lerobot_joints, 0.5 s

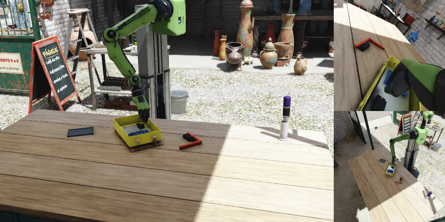R joints -51 62 92 -20 85, 223 -520 853, -5 2 -100, 87 -48 -6, 0, tips 15 37 124, 16 57 126, 6 43 74, -10 40 66. Torso joints 863. Base. Camera 1360 -1861 1590, -55 75 -37, 81 58 -3
{"j1.pos": -51.1, "j2.pos": 61.8, "j3.pos": 91.8, "j4.pos": -19.9, "j5.pos": 85.1, "grip.pos": 0, "thumb_x.pos": 15.0, "thumb_y.pos": 37.2, "thumb_z.pos": 124.3, "index_x.pos": 16.2, "index_y.pos": 56.9, "index_z.pos": 125.8, "middle_x.pos": 6.3, "middle_y.pos": 43.2, "middle_z.pos": 74.2, "ring_x.pos": -10.0, "ring_y.pos": 40.2, "ring_z.pos": 65.7, "t1.pos": 862.7, "forward.pos": 0.0, "left.pos": 0.0, "turn_left.pos": 0.0}

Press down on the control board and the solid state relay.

{"j1.pos": -49.4, "j2.pos": 59.7, "j3.pos": 90.5, "j4.pos": -19.5, "j5.pos": 82.5, "grip.pos": 0, "thumb_x.pos": 15.5, "thumb_y.pos": 37.0, "thumb_z.pos": 124.8, "index_x.pos": 16.1, "index_y.pos": 57.1, "index_z.pos": 125.8, "middle_x.pos": 6.3, "middle_y.pos": 43.3, "middle_z.pos": 73.7, "ring_x.pos": -9.9, "ring_y.pos": 40.2, "ring_z.pos": 65.8, "t1.pos": 862.6, "forward.pos": 0.0, "left.pos": 0.0, "turn_left.pos": 0.0}
